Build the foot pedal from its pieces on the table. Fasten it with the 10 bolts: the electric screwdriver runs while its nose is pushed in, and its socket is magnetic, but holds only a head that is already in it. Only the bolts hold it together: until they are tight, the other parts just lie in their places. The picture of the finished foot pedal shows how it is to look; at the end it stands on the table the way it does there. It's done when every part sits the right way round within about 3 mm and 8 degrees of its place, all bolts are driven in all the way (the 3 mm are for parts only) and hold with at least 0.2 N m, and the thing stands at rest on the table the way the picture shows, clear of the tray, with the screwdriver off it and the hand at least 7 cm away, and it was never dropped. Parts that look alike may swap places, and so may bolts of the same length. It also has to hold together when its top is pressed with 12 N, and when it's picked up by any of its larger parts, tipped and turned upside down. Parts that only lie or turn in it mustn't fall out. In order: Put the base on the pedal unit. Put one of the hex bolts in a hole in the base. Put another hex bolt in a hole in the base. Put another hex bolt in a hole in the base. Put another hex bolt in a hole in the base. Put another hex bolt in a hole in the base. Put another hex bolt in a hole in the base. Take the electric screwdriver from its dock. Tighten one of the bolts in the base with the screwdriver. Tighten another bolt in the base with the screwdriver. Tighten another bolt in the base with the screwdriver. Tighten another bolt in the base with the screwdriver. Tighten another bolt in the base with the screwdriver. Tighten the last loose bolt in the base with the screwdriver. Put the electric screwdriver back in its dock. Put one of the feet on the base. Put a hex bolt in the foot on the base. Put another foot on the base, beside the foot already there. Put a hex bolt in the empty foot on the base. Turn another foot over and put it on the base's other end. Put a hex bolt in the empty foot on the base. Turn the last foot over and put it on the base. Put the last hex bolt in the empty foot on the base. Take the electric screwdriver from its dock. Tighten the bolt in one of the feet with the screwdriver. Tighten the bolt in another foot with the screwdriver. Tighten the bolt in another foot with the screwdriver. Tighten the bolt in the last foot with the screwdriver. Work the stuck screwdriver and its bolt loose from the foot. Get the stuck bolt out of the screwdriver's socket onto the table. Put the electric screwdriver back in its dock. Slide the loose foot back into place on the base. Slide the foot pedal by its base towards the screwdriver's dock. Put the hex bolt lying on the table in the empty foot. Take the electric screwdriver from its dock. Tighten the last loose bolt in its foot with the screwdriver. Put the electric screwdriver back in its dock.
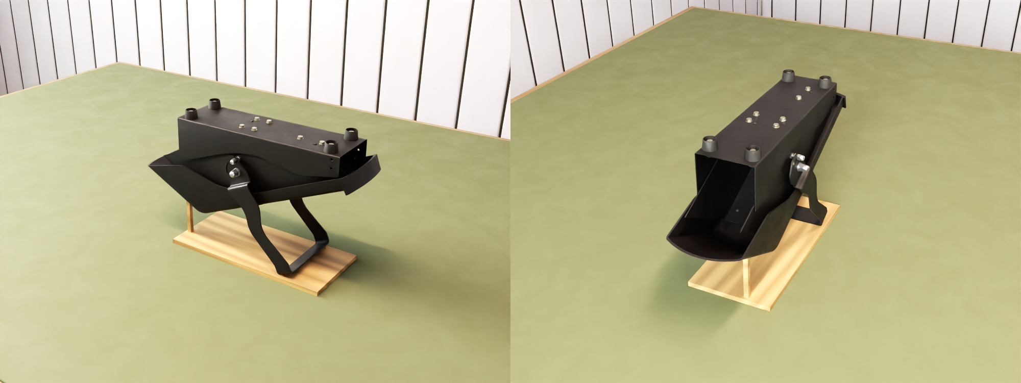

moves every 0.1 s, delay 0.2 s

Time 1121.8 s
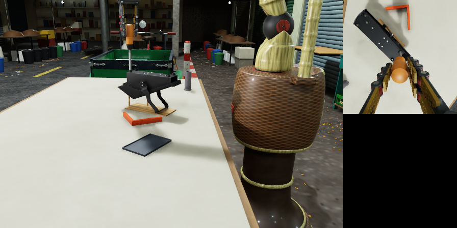C518 R456511573498600502407499463036e556411570

hold
hold
hold
hold
